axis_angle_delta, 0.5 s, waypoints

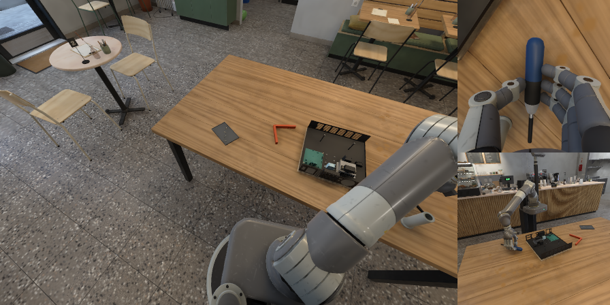R 478 -537 44, 15 8 -99, 50 -87 0, 25, tips 0 -26 176, 30 21 177, 0 23 177, -30 23 178. Base. Head 12 56. Camera 10 171 788, 55 12 -83, 21 -98 0

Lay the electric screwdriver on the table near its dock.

position: 0.0 0.1 -1.0; rotation: -0.88 0.12 0.46 0.2; gripper: 1.1; thumb: 0.0 2.3 -0.9; index: 0.0 -1.2 -0.5; middle: 0.0 -1.4 -0.5; ring: 0.0 -1.4 -0.5
base: 0.0 0.0 0.0
